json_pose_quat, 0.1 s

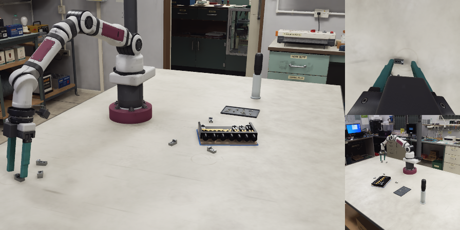R -67 -575 26, -5 -20 -98, -96 26 0, 50. Camera 661 -1350 532, -32 89 -33, 94 34 1
{"arm": {"position": [-0.067, -0.575, 0.026], "rotation": [0.083, 0.604, -0.790, 0.063], "gripper": 0.050}}

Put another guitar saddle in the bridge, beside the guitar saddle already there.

{"arm": {"position": [-0.067, -0.575, 0.024]}}
